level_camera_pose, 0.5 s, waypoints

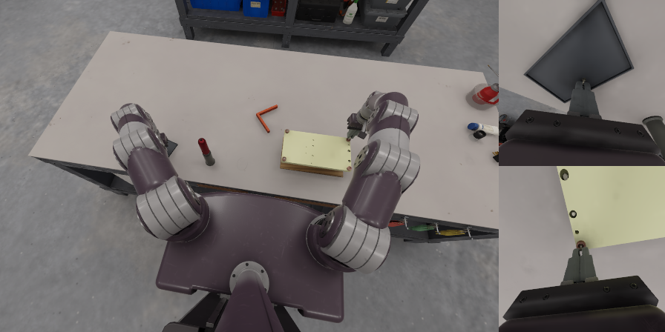R 467 804 504, 2 100 1, -99 2 16, 5. L -423 912 452, 7 97 -22, 96 -1 26, 2. Base. Camera 930, 0 92 40, 100 0 0
R617701376502600501401502516005 L394728363507597478596499526002 B500500500

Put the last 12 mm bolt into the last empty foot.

R617702376503600502401503516000 L394728363507597478596499526000
